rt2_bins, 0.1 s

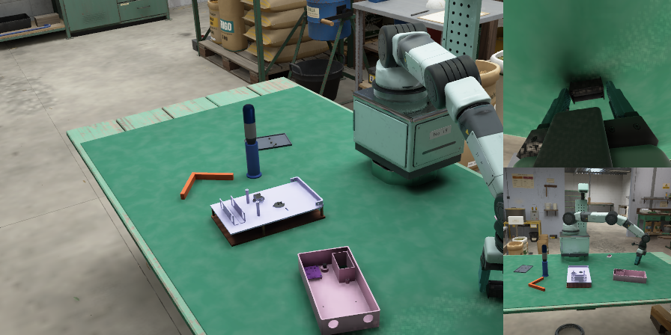R 205 544 27, -13 -16 -98, 77 -64 0, 70. Camera 1069 1182 854, -38 -80 -46, -88 46 -8

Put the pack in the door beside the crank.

0 128 128 128 128 128 128 65
